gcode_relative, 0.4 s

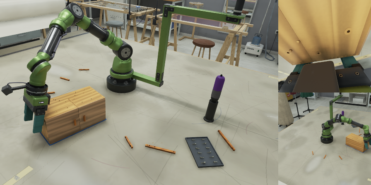R 546 -11 837, 27 -7 -96, 27 96 1, 77. Camera 879 607 1348, -75 -42 -51, -52 85 6

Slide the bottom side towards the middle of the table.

G91 G1 X9.8 Y-2.3 Z14.6
